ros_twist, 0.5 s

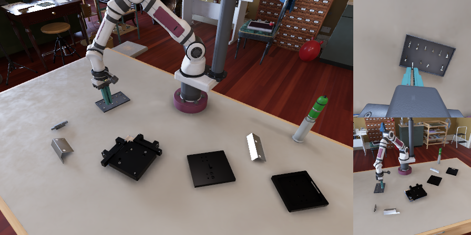R 278 -284 45, -1 -1 -100, -100 2 1, 6. Camera 693 424 652, -59 -43 -68, -60 80 1

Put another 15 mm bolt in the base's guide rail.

twist: {linear: {x: 0.042, y: 0.107, z: 0.026}, angular: {x: 0.00, y: 0.39, z: 1.15}}
gripper: {position: 0.000}
